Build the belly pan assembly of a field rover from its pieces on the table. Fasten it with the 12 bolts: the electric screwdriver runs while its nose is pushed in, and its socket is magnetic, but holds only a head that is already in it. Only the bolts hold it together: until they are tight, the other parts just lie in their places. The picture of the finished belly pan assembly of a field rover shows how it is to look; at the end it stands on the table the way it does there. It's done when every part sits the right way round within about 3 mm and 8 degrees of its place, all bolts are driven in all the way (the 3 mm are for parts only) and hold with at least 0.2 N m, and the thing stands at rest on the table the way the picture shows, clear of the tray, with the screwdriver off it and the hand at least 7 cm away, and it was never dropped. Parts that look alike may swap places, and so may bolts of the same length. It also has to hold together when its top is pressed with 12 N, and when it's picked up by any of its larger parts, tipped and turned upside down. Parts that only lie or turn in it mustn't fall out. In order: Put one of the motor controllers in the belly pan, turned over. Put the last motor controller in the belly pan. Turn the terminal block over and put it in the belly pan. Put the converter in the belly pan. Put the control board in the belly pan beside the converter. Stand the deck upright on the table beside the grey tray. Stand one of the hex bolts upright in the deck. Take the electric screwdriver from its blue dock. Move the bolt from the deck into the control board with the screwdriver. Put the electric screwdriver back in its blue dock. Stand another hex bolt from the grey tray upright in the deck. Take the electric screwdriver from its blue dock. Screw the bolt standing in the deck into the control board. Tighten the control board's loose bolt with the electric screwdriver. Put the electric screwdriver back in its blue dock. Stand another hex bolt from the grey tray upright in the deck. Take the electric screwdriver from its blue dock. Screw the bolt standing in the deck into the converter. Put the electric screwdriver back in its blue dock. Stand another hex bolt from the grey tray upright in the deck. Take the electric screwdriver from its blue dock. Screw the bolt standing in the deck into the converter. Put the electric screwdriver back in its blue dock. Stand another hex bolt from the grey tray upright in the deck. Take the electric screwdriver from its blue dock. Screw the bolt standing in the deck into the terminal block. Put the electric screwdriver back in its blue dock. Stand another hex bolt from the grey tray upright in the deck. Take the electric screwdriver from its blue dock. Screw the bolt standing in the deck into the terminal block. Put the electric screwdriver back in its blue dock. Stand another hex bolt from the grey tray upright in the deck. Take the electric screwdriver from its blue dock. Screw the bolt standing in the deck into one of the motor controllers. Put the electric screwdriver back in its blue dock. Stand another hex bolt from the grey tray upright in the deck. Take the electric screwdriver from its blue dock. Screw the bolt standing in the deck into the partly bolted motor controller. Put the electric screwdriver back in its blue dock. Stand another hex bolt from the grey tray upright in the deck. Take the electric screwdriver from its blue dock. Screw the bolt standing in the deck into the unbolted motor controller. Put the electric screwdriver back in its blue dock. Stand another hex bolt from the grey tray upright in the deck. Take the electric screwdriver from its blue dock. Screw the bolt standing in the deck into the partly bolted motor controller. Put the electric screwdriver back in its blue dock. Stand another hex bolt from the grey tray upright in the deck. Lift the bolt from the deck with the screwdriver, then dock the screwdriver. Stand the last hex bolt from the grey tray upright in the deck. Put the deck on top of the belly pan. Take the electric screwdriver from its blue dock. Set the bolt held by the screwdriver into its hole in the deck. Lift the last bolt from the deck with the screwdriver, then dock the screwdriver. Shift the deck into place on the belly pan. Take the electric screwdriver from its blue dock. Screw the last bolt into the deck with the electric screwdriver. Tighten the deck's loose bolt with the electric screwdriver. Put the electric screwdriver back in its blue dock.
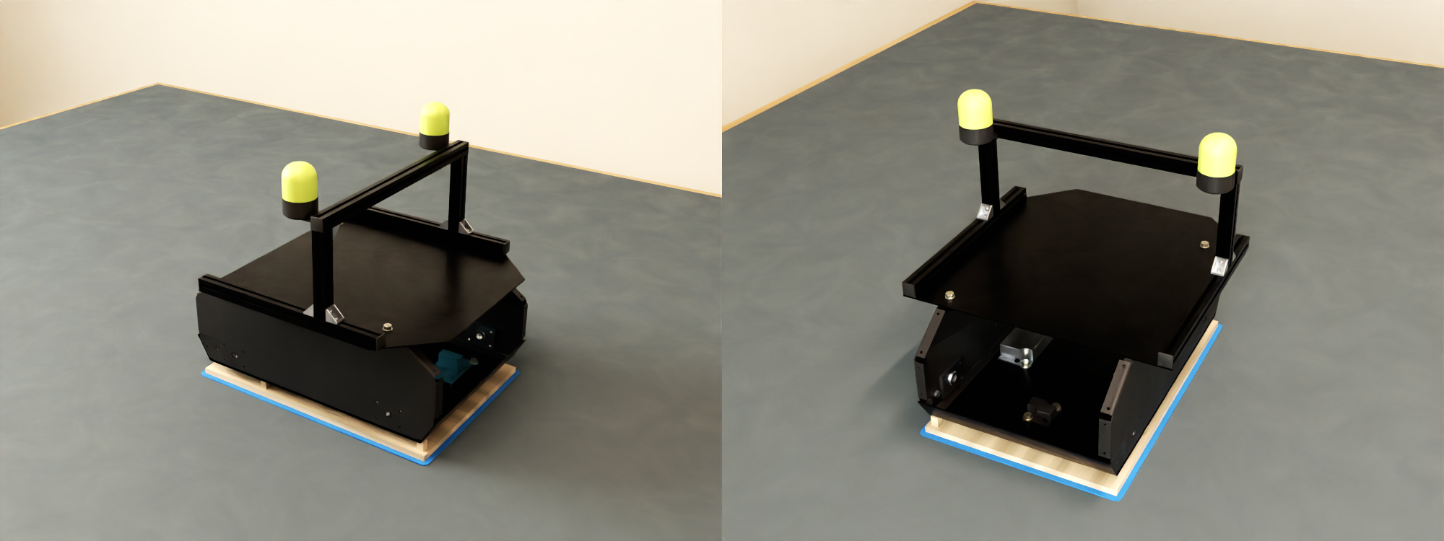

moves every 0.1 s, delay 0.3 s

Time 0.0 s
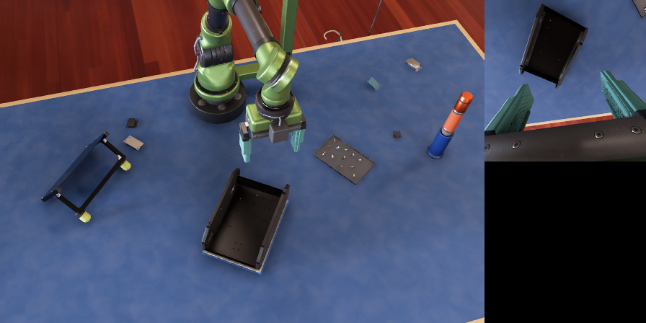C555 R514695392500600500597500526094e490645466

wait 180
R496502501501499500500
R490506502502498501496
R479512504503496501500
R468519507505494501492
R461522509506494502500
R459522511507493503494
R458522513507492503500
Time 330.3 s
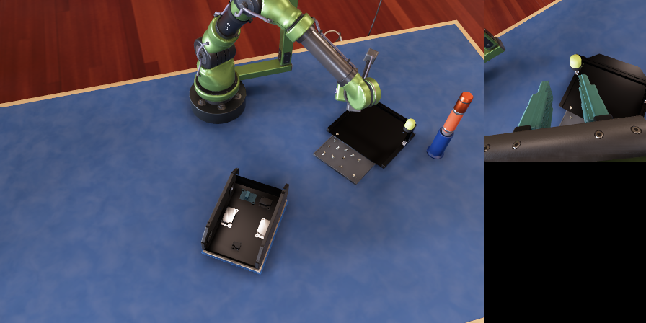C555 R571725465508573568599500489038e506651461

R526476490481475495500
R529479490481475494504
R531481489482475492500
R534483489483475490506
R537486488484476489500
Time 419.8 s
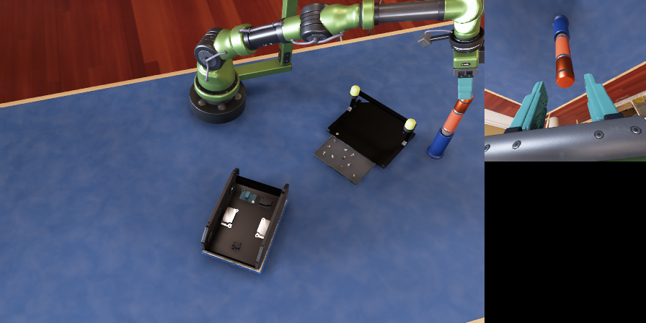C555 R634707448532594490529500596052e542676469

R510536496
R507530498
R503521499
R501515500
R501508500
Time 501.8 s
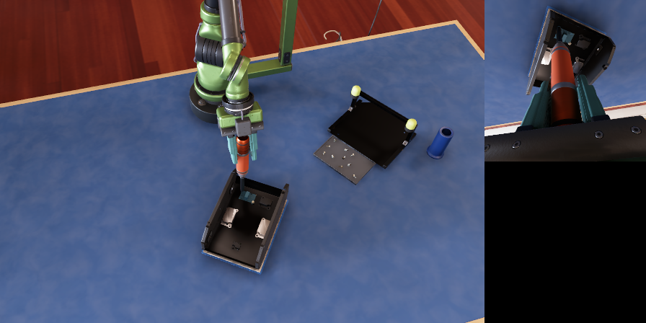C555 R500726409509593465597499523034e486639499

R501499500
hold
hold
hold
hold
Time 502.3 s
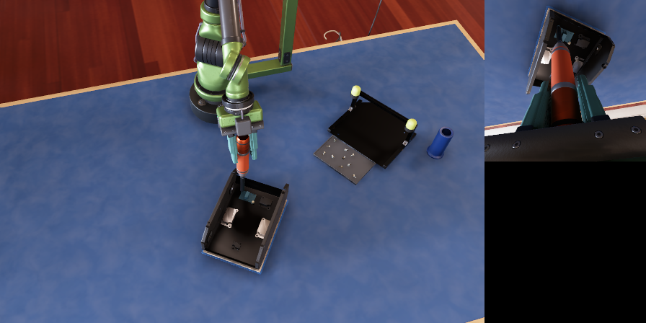C555 R501725409509593465597499523034e486639499

hold
R500502500
R500503500
R500504500
R500505500
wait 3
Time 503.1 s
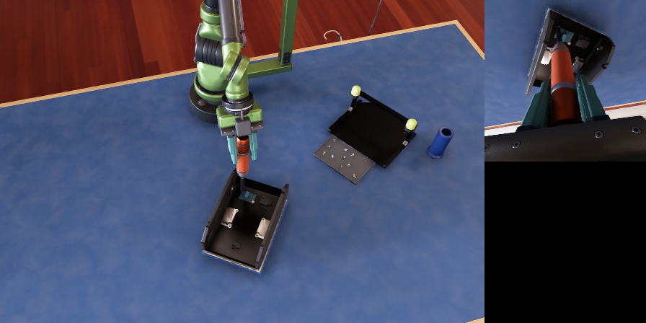C555 R500726409509593465597499523034e486639499

R500503500
hold
hold
hold
hold
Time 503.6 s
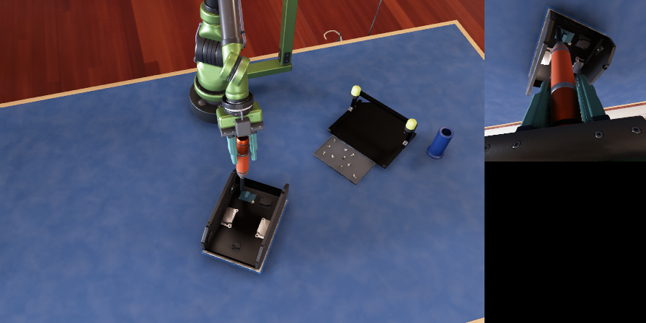C555 R500726409509593465597499523034e486639499

hold
hold
hold
hold
R500500500
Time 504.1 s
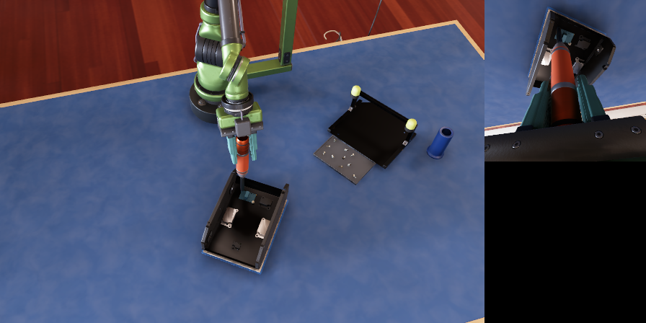C555 R500726409509594466597499523034e486639499

R500498499
R500499499
hold
R500500500
hold
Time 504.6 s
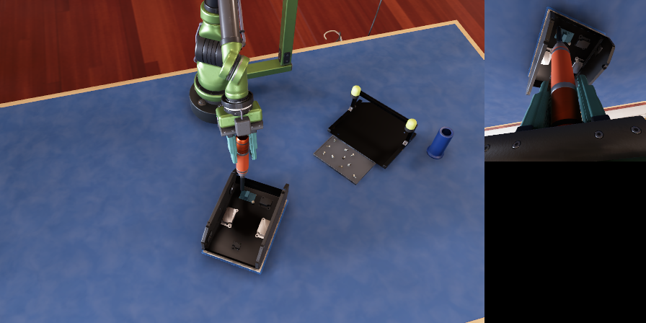C555 R500726410509594466597499523034e486639499

hold
hold
R500499500
R501498500
hold
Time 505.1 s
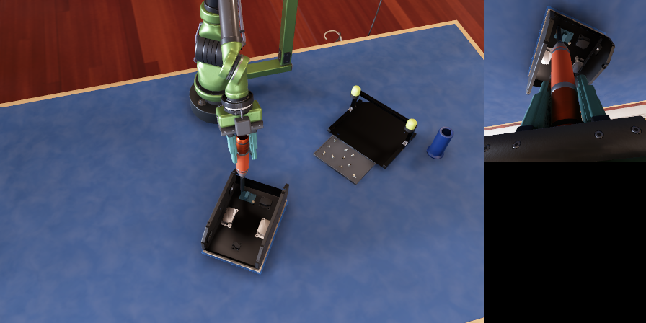C555 R500725409509593466597499523034e486639500

R500499500
R499499500
R499499499
hold
R500499499
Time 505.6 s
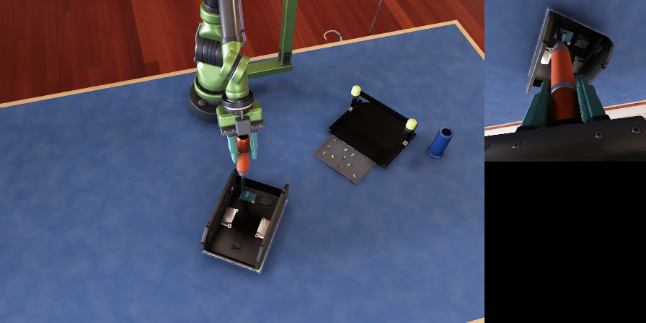C555 R501725410509593466597499523034e486639500

R501500499
R501500500
R501500501
R501500502
hold
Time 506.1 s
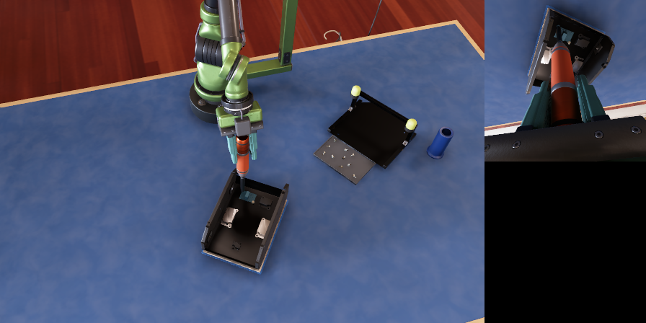C555 R501725409509593466597499523034e486639499

R500499501
R499499500
hold
hold
R500499499
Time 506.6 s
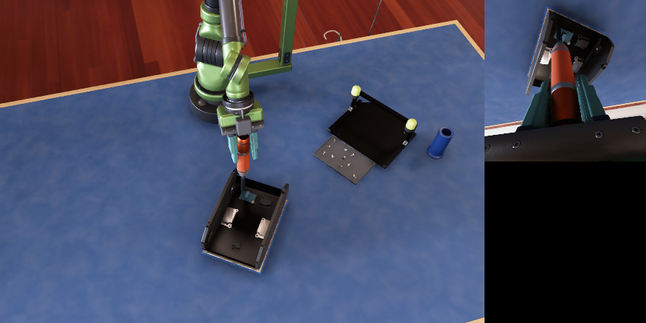C555 R501725410509593465597499523034e487639500

hold
hold
hold
hold
hold
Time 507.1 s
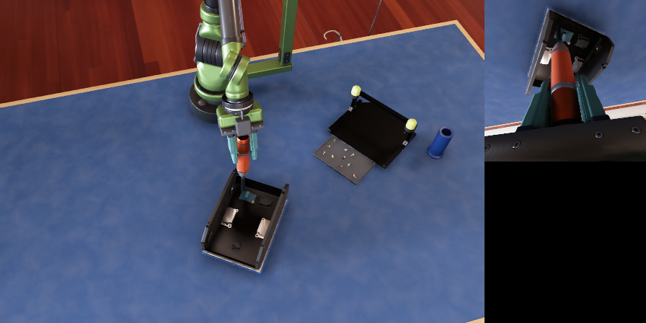C555 R501725409509593466597499523034e486639499

R500500500
R500501500
R500503500
R500504500
R500504501
R500504501
hold
R500503500
hold
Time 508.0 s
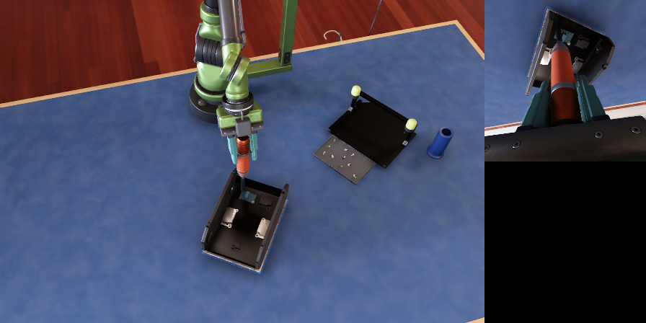C555 R501726409509593466597499523034e486639499

hold
hold
hold
hold
hold
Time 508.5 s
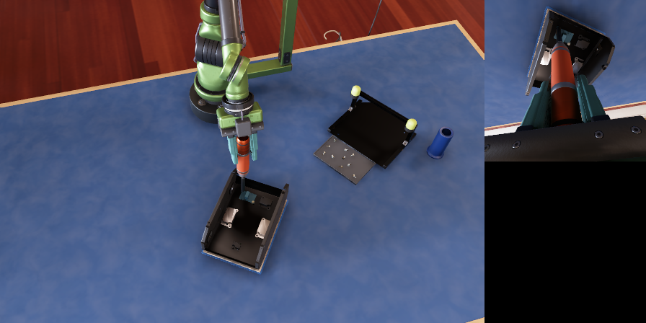C555 R501726409509593466597499523034e486639499

hold
hold
hold
R500500500
R500498500
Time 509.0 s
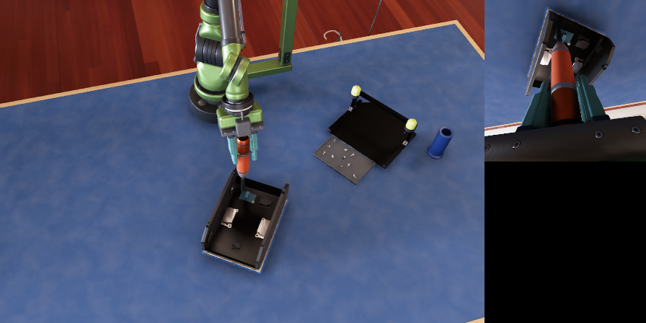C555 R501726409509593466597499523034e486639499

hold
hold
hold
hold
hold
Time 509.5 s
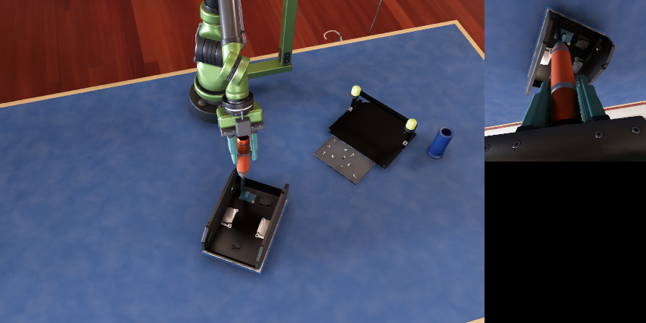C555 R501726409509593466597499523034e486639499

hold
hold
hold
hold
hold
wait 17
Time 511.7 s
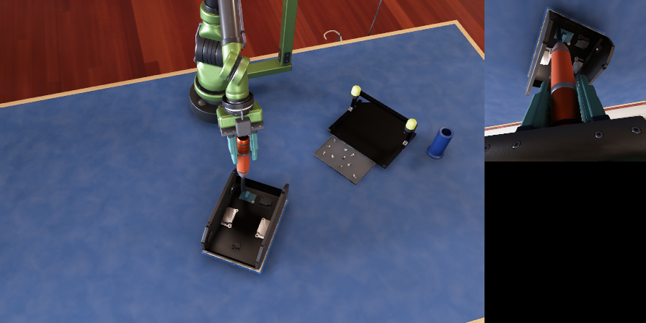C555 R501726409509593466597499523034e486639499

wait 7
R500501500
R499503500
R499504500
R500505500
hold
R500504501
R500504501
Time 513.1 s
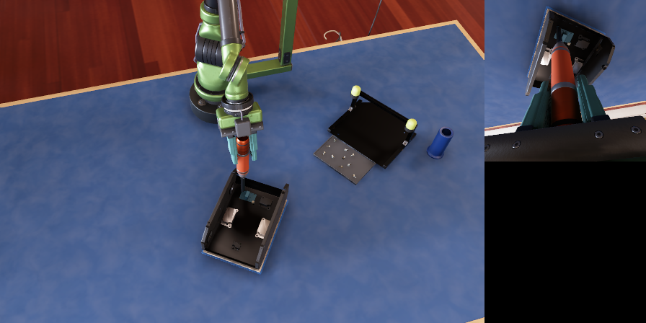C555 R501726409510593466597498523034e486639499

hold
R500504500
hold
hold
hold
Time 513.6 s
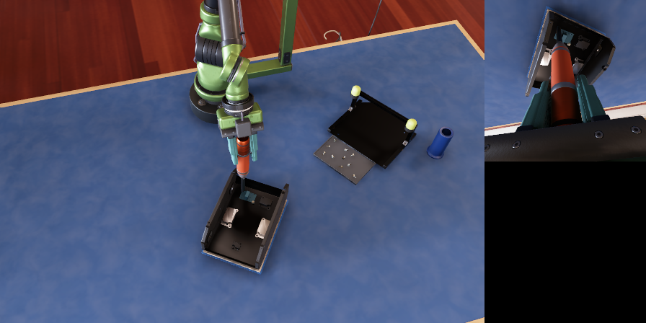C555 R501727409509593466597499523034e486639499

hold
hold
hold
hold
hold
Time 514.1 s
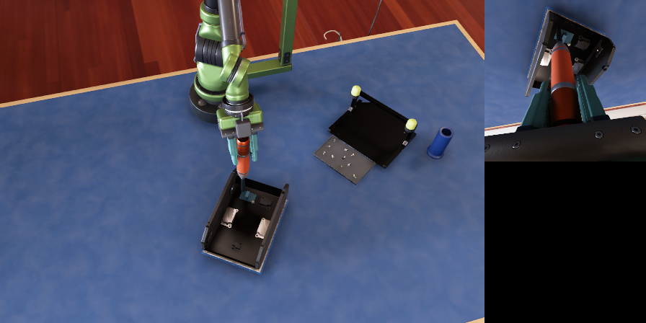C555 R501727409509593466597499523034e486639498

hold
hold
hold
hold
hold
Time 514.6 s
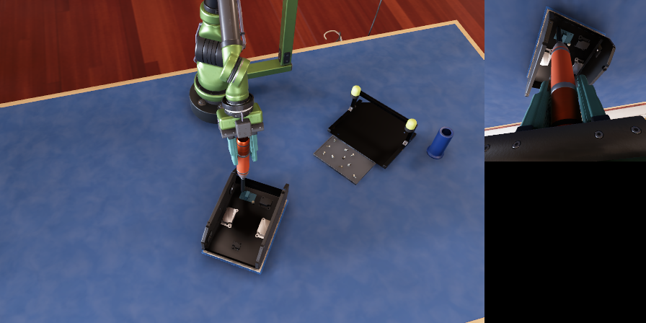C555 R501727409509593466597499523034e486639498

R500499501
R500495501
R500493500
R501491500
R501493500
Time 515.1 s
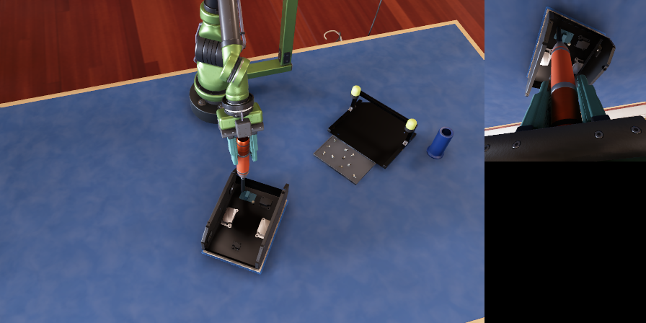C555 R501726409509593466597499523034e486639499

R500497500
hold
hold
hold
hold
